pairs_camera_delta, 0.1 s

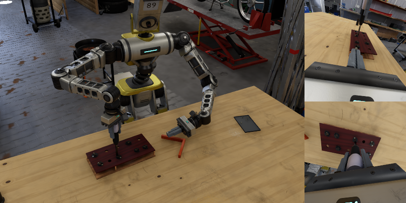R -168 144 1315, 1 83 55, -57 46 -68, 34. L 86 164 1448, -89 39 -24, -42 -51 75, 2. Base. Camera 1794, 0 -84 -55

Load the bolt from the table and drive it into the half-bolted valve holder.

R: position x=-3 y=+4 z=+5 rotation rx=-0.4 ry=-0.3 rz=+0.6 grip=-34 | L: position x=-1 y=-4 z=+0 rotation rx=-0.2 ry=+0.1 rz=-0.1 grip=-1 | base forward=+0 left=+0 turn_left=+0.0
